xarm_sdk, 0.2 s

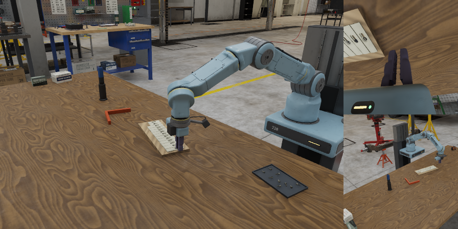R 727 -106 67, 0 0 -100, 26 97 0, 8. Base. Camera 1273 510 551, -58 -71 -40, -77 63 0
arm.set_servo_cartesian([727.2, -106.4, 67.2, 179.9, -0.1, 164.8])
arm.set_gripper_position(91)
base.move(0.0, 0.0, 0.0)

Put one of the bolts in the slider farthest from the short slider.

arm.set_servo_cartesian([727.0, -105.5, 68.2, 179.9, -0.1, 164.8])
arm.set_gripper_position(105)
